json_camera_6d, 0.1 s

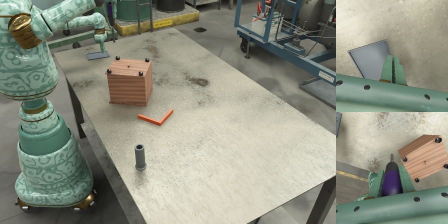R -296 -508 1612, 1 81 59, 88 27 -38, 30. L -438 -412 2080, 6 87 49, -15 49 -86, 3. Base. Camera 1711, -1 -80 -59
{"right": {"position": [-0.296, -0.508, 1.612], "rotation": [0.472, -0.524, 0.709, 0.881, 0.274, -0.385], "gripper": 0.030}, "left": {"position": [-0.438, -0.412, 2.080], "rotation": [0.987, 0.028, -0.161, -0.153, 0.491, -0.858], "gripper": 0.003}, "base": [0.000, 0.000, 0.000]}

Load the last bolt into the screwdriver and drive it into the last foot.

{"right": {"position": [-0.307, -0.513, 1.615], "rotation": [0.458, -0.531, 0.713, 0.889, 0.268, -0.371], "gripper": 0.000}, "left": {"position": [-0.424, -0.404, 2.036], "rotation": [0.987, -0.148, 0.062, 0.107, 0.318, -0.942], "gripper": 0.006}, "base": [0.000, 0.000, 0.000]}
